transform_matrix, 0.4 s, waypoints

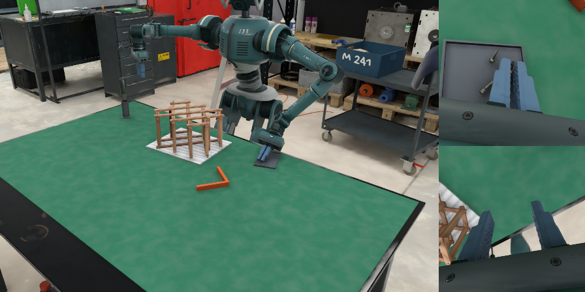R 441 -339 280, 1 0 -100, -35 -94 0, 46. L 380 373 19, 81 5 -59, 13 -98 11, 6. Base. Camera 1646 1191 821, -69 -57 -44, -64 76 1
right matrix: 0.937 -0.351 0.008 0.441 -0.351 -0.937 -0.003 -0.339 0.008 0.000 -1.000 0.280; gripper: 0.046
left matrix: 0.574 0.135 0.807 0.380 0.168 -0.985 0.045 0.373 0.801 0.109 -0.588 0.019; gripper: 0.006
base: 0.000 0.000 0.000

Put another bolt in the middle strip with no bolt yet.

right matrix: 0.936 -0.351 0.008 0.441 -0.351 -0.936 -0.003 -0.340 0.008 0.000 -1.000 0.280
left matrix: 0.577 0.139 0.805 0.380 0.173 -0.984 0.046 0.372 0.799 0.113 -0.591 0.023; gripper: 0.000
